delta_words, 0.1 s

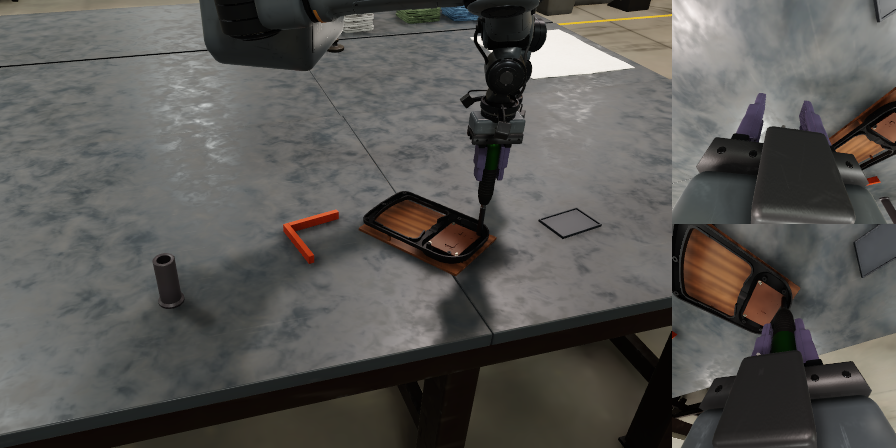R 307 585 1049, 1 100 0, 100 -1 5, 31. L 388 666 1282, 1 100 0, -33 0 -94, 50. Base. Camera 758, 0 56 83, 100 0 0

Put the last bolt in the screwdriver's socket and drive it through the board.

R left 1 down 4 near 1 tipaway 0 close 31 L right 0 B500500500
